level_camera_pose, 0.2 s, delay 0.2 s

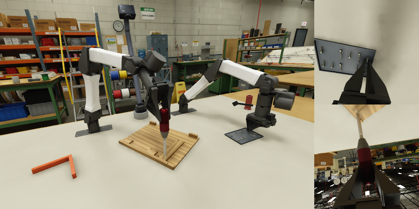R 14 211 462, 40 56 -72, 87 0 49, 35. L 454 381 654, 0 100 1, 93 0 38, 9. Camera 1161, -2 33 94, 100 5 0
R503553365540556428587500549035 L614595413500600501593500538009

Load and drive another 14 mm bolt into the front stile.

R504553365540556427587500549025 L614597413500600501593500538009
